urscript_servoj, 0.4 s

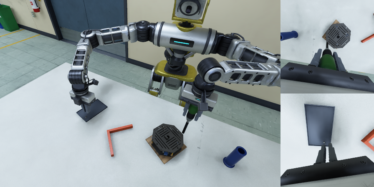R joints 75 65 -85 89 -97 80 -151, 465 -383 64, 3 0 -100, 8 100 0, 10. L joints 98 33 -88 101 -83 94 58, 438 111 209, 2 -1 -100, -17 -99 0, 36. Torso joints 360. Base. Camera 856 24 658, -70 -21 -68, -32 95 4
servoj([1.3068, 1.1287, -1.4777, 1.5531, -1.6930, 1.3909, -2.6329]) # right
rq_move(232) # right
servoj([1.7098, 0.5842, -1.5384, 1.7569, -1.4504, 1.6438, 1.0047]) # left
rq_move(171) # left
set_torso([0.360])
set_base([0.000, 0.000, 0.0000])

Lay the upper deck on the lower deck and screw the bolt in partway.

servoj([1.2687, 1.1373, -1.4869, 1.5155, -1.7032, 1.3357, -2.7332]) # right
servoj([1.7115, 0.5834, -1.5377, 1.7570, -1.4492, 1.6459, 1.0056]) # left
rq_move(194) # left
set_base([0.000, 0.000, -0.0002])
